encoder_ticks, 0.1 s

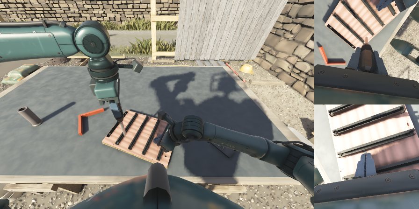R joints 45 35 -71 121 -132 64 12, 383 2 35, 25 53 -81, 91 -42 0, 2. L joints 112 40 -98 115 108 -88 -5, 385 131 228, 0 -1 -100, -98 -21 0, 30. Torso joints 332. Base. Head 0 43. Camera 113 0 505, 73 0 -68, 0 -100 0
2564,2449,1245,3419,541,2780,2185,2,3326,2509,928,3361,3281,1046,1995,30,332,0,0,2048,2049,2537

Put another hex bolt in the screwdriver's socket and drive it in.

2579,2481,1274,3433,617,2736,2123,0,3347,2411,959,3286,3323,1027,2024,0,330,0,0,2048,2048,2536
